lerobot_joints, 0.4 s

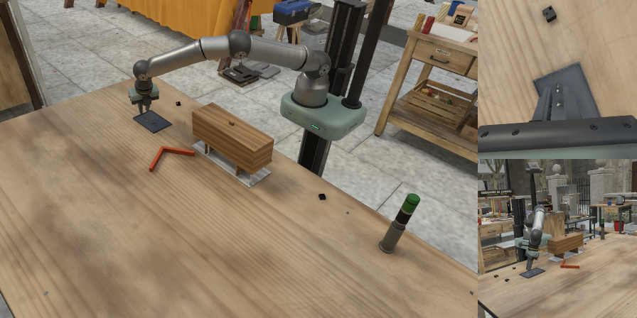R joints 18 66 -32 55 12 58 69, 607 -438 809, -9 -32 -94, -96 28 0, 17. Torso joints 456. Base. Camera 1252 696 1620, -57 -51 -65, -70 71 6
{"j1.pos": 18.5, "j2.pos": 65.9, "j3.pos": -31.9, "j4.pos": 54.5, "j5.pos": 12.4, "j6.pos": 58.1, "j7.pos": 68.6, "grip.pos": 15, "t1.pos": 455.8, "forward.pos": 0.0, "left.pos": 0.0, "turn_left.pos": 0.0}

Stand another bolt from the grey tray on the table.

{"j1.pos": 18.5, "j2.pos": 67.0, "j3.pos": -32.0, "j4.pos": 53.9, "j5.pos": 12.7, "j6.pos": 58.1, "j7.pos": 69.8, "grip.pos": 12, "t1.pos": 455.7, "forward.pos": 0.0, "left.pos": 0.0, "turn_left.pos": 0.0}
